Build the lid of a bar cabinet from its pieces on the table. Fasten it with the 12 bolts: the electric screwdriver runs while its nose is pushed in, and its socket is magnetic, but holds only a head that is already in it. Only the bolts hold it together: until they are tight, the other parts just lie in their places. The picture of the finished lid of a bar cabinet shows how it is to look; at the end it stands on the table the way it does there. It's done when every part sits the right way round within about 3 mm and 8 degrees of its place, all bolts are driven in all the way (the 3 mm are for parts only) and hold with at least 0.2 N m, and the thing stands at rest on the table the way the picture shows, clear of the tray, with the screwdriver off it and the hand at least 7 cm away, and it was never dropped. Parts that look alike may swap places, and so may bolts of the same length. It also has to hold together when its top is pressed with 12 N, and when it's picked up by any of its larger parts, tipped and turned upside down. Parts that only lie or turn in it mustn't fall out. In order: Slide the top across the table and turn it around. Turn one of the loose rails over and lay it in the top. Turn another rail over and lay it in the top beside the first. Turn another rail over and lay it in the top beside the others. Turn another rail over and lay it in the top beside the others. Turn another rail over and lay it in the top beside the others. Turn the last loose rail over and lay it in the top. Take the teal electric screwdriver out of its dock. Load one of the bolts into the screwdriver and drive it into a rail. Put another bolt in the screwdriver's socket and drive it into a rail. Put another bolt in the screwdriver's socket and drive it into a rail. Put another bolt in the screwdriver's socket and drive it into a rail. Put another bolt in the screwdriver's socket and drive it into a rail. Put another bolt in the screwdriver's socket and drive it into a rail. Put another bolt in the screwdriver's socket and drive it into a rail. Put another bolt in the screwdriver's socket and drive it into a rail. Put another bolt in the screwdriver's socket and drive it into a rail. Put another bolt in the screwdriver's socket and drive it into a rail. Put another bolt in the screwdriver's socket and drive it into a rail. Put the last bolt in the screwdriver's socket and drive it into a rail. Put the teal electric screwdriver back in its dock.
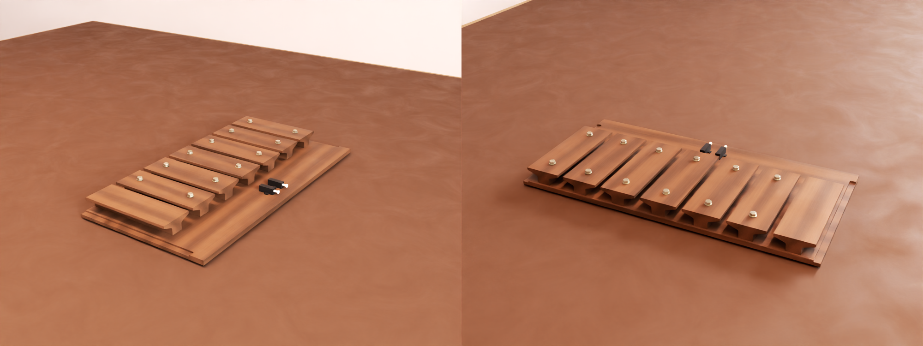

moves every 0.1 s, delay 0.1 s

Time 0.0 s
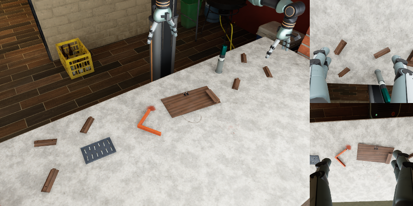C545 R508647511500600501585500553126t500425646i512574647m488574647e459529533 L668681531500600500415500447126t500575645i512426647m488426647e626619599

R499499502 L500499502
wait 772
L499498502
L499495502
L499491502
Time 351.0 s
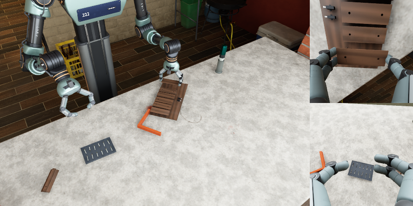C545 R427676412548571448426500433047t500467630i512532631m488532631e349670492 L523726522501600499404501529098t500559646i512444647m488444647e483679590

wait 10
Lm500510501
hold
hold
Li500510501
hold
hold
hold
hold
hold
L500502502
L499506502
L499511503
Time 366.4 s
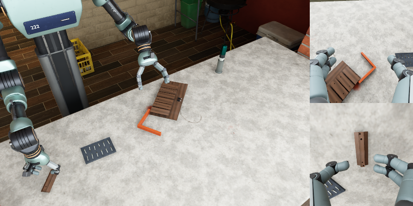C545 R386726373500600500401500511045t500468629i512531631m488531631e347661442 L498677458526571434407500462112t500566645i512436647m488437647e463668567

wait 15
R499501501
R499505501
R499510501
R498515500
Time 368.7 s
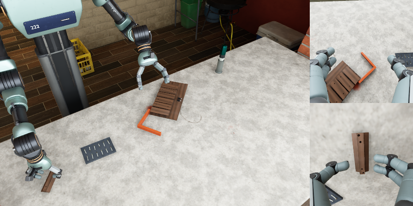C545 R386736373500600500401499511045t500468629i512531631m488531631e348659440 L498677458526571434407500462112t500566645i512436647m488437647e463668567

R499511502
R499506501
R499502501
hold
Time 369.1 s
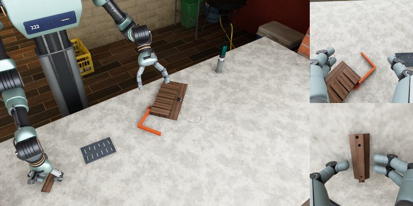C545 R385740373500600500401500511045t500468629i512531631m488531631e348658439 L498677458526571434407500462112t500566645i512436647m488437647e463668567

hold
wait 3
R499500501
hold
R499500501
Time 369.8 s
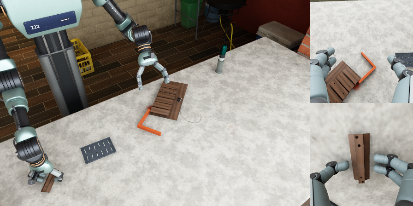C545 R385741373500600500401500511045t500468629i512531631m488531631e348658439 L498677458526571434407500462112t500566645i512436647m488437647e463668567

R499500501
R499501501
hold
R500500500
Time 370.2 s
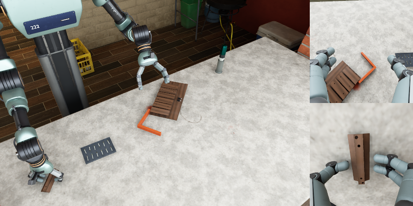C545 R385741373500600500401500511045t500468629i512531631m488531631e348658439 L498677458526571434407500462112t500566645i512436647m488437647e463668567

R499501501t500506501i500495500m500495500
R499500501
Rt500506500i500495500m500495500
Ri500495500m500495500
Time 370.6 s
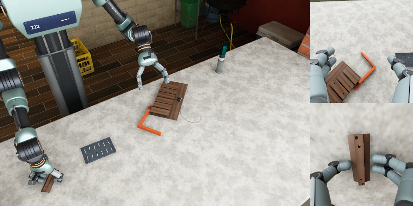C545 R385742373500600500401500511036t500474630i512526631m488527631e349657439 L498677458526571434407500462112t500566645i512436647m488437647e463668567

Rt500502500i500495500m500495500
Rt500502500i500495500m500495500
Rt500502500i500495500m500495500
Rt500499499i500499499m500499499
R499500501t500502498i500497498m500497498
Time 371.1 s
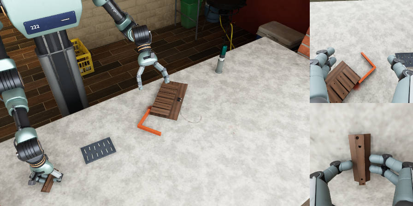C545 R385742373500600500401500511031t500475630i512522631m488523631e349657439 L498677458526571434407500462112t500566645i512436647m488437647e463668567

Rt500504497
R500500501t500506498i500496499m500496499
Ri500495499m500495499
R499501501t500507498
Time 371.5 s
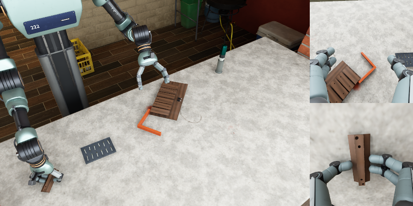C545 R385742373500600500401500511031t500475629i512522630m488522630e349657439 L498677458526571434407500462112t500566645i512436647m488437647e463668567

R499501501t500507497i500494498m500494498
Ri500493498
R499500501t500508497m500493498
Ri500493497
Rt500508496
hold
Rm500493497
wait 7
L498500500t500502500i500497499m500496499
R499499501 L495502500499501501500
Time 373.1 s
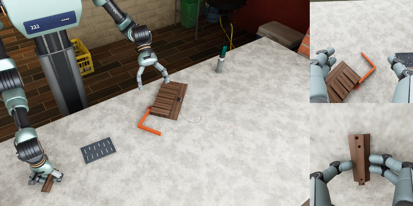C545 R385742373500600500401500511030t500475630i512522631m488522631e349657439 L498677458526571434407500462113t500566645i512436647m488436647e463668567

R499497501 L489507500498503502500t500502500
R499494501 L481513501497507504500i500498500
R499491502 L473519502495511507500
R499489502 L468522502493516511500
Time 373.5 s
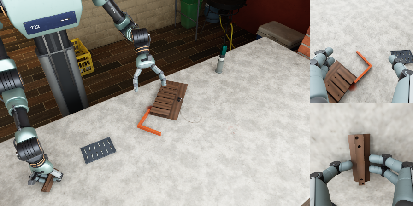C545 R385741373500600500401500511030t500475630i512522631m488522631e348658439 L493681458519570431405495469118t500568645i512433646m488433646e461668569

R500486504 L464526500490520514500
R503481508501500498500 L464527499488522515500
R508478517504499494500 L464528499487524517500
R514478527508498488500 L466525500487524517500
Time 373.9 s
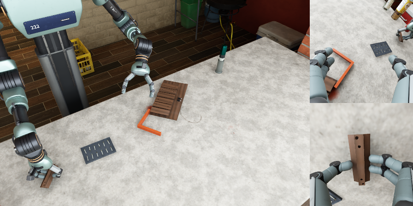C545 R386734375502600501401502511030t500475630i512522631m488522631e347661442 L477692458485559421404474498118t500568645i512433647m488433646e459667578

R518482535511498483500 L467525500487524517500
R520488540513498479500 L467526499486524516500
R520493543515498476500 L465527499485524517500
R519496542516497474500 L462527499486523516500
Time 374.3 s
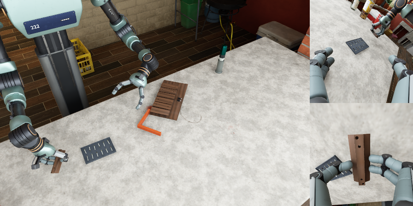C545 R396728392530594518405528510030t500475630i512522631m488522631e339668451 L461704458442532425421453541118t500568645i512433647m488433646e452673567

R518496541517497472500 L460528498486522516500
R518494538516498472500 L460527495488519514500
R518494538515498473500 L461524492490516511500
R519495539515498472500 L466517491493511507500
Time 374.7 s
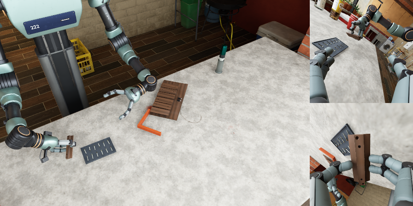C545 R404725407557574536419556515030t500475630i512522631m488522631e333672454 L446713456421507439444449566118t500568645i512433647m488433646e447676551

R521496542516498471500 L472511491496507504500
R521495544516499472500 L480505493
R522493544514499473500 L488501495
R523492544513500475500 L495500498501500500500
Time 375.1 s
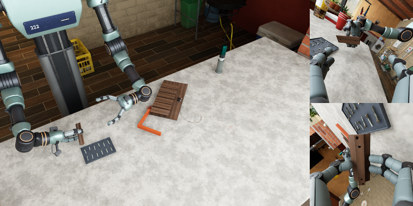C545 R414722427580532551449580530030t500475629i512522631m488522631e332675462 L435717452416500446453451573118t500568645i512433647m488433646e443676539

R523492544511500478500
R519493537508500483500
R514495529506500488500
R508497520504499493500
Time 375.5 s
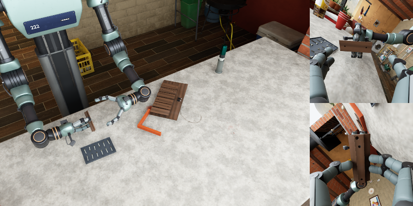C545 R423719442585504553470586541030t500475629i512522631m488522631e336676468 L435717452416500446453450573118t500568645i512433647m488433646e443676538

R505498512502499496500
R502498505
hold
R499499501
